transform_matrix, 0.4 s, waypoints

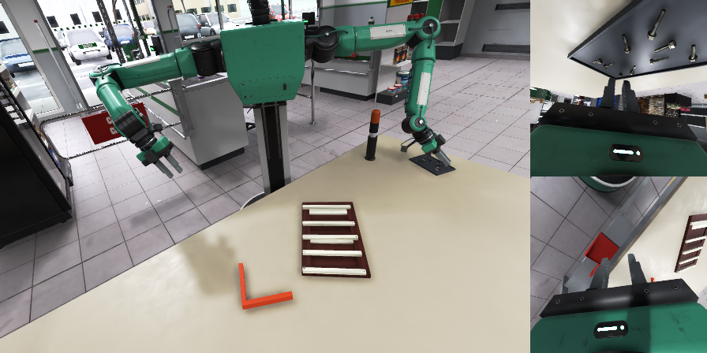R 483 -356 190, 0 41 -91, 0 91 41, 33. L 346 707 30, 38 60 -70, -85 53 -1, 13. Base. Camera 1260 6 643, -84 -5 -55, 1 99 -11
right matrix: -1.000 0.004 0.004 0.483 0.005 0.911 0.411 -0.356 -0.002 0.411 -0.911 0.190; gripper: 0.033
left matrix: -0.369 -0.847 0.383 0.346 -0.598 0.531 0.600 0.707 -0.712 -0.008 -0.703 0.030; gripper: 0.013
base: 0.000 0.000 0.000

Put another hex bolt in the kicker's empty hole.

right matrix: -1.000 0.004 0.004 0.483 0.005 0.911 0.413 -0.356 -0.002 0.413 -0.911 0.190
left matrix: -0.382 -0.835 0.395 0.345 -0.590 0.550 0.591 0.705 -0.711 -0.008 -0.703 0.018
